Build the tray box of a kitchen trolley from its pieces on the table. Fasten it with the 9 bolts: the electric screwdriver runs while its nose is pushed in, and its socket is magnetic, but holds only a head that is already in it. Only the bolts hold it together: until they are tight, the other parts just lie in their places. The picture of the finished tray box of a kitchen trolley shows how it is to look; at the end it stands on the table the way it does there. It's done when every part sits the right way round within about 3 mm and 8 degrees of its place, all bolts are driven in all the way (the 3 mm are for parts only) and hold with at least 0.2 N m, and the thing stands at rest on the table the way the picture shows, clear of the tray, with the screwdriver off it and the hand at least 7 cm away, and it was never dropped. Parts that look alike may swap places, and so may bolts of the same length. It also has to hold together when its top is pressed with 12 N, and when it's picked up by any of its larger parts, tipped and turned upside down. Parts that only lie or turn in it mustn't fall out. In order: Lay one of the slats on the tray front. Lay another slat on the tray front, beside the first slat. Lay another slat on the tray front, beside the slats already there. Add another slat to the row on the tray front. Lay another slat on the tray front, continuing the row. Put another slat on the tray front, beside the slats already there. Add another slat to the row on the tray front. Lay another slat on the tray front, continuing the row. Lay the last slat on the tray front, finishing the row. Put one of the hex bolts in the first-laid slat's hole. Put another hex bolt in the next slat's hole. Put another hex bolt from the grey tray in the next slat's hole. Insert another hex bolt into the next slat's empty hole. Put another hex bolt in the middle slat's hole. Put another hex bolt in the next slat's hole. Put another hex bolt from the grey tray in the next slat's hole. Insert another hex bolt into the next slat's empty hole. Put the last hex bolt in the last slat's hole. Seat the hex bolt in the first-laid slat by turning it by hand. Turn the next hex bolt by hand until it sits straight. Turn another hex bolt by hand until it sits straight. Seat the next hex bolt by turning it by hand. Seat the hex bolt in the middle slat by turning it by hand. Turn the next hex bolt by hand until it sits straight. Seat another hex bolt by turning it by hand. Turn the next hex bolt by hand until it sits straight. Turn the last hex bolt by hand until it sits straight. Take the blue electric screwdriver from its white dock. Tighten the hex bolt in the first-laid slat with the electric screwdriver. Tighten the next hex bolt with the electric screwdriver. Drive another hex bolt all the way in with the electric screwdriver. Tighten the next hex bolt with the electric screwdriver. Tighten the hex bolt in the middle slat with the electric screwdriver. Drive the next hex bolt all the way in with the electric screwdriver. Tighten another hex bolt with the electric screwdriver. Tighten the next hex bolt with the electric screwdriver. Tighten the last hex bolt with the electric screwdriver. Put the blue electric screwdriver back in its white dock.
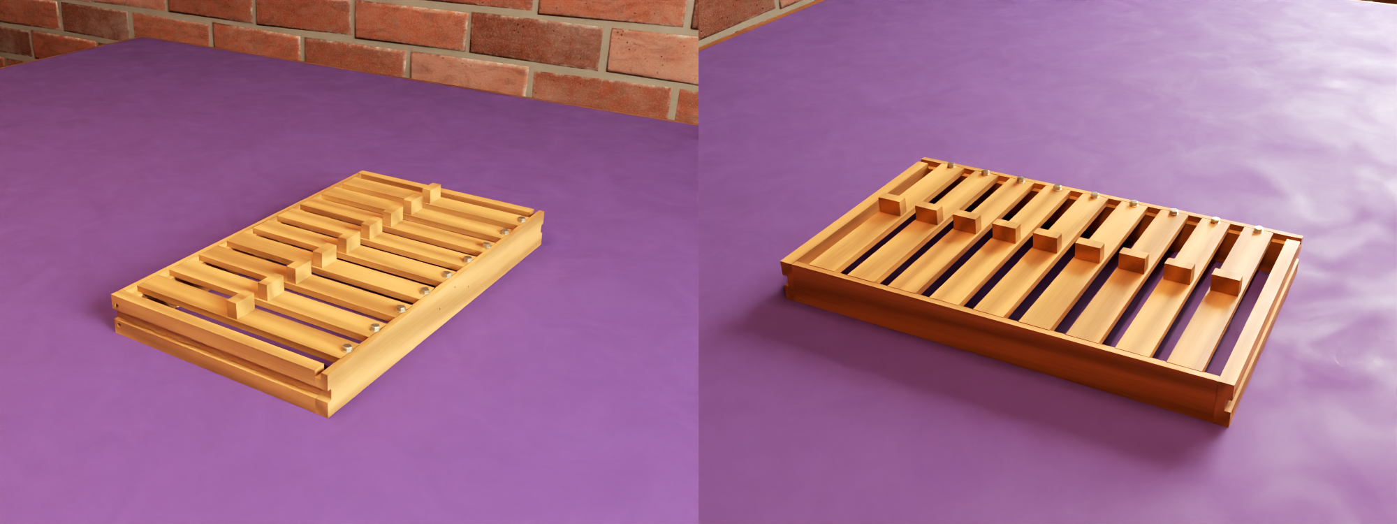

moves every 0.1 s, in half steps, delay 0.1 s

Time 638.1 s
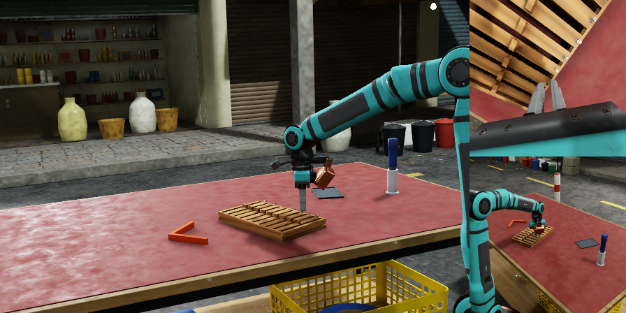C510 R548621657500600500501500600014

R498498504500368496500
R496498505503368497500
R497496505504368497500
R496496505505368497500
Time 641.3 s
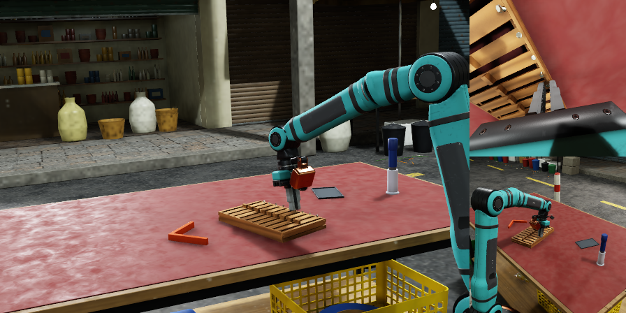C510 R543623663509598482589499545006

R503498499
R503498499502498501500
R503498499507496504500
R504498497514492507500
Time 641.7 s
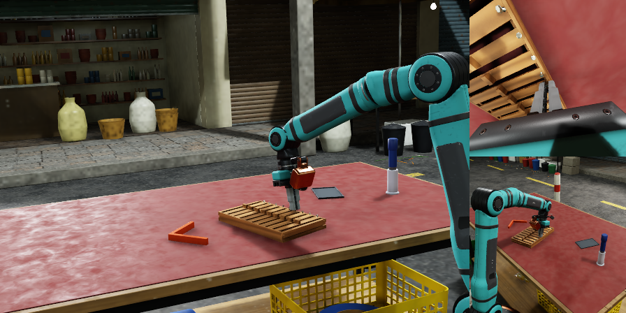C510 R543623663509598483589499545006

R504496497518490509500
R504496497519488512500
R504498497518488512500
R505498496517490510500
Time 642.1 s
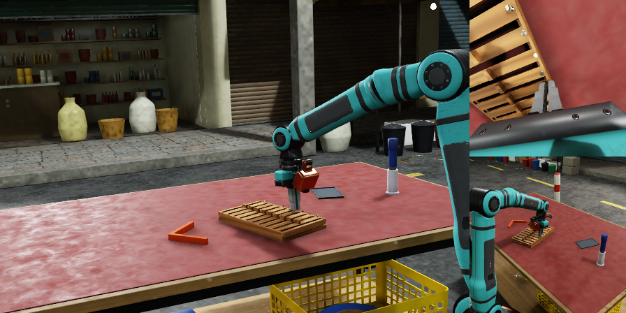C510 R543623663504600494586500551005

R502498497512494507500
hold
hold
hold
